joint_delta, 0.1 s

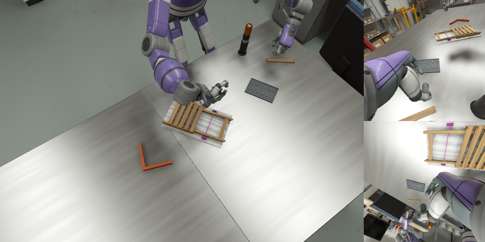R joints 70 38 -18 62 94 -101 98, 557 -220 246, -1 100 -1, 0 -1 -100, 16, tips 18 25 106, 17 68 108, 6 44 74, -10 41 66. L joints 50 52 -35 106 79 -61 -3, 453 159 128, -21 -26 -94, -77 64 0, 16, tips 17 -25 106, 17 -69 108, 7 -44 74, -10 -40 66. Torso joints 454. Base. Camera 960 -671 1100, -39 22 -89, 55 84 -3

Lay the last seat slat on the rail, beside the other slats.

R500500500500500500500501t500500500i500500500m500500500r500500500 L500500500500500500500499t499500500i500500500m500500499r500500500 B498517500
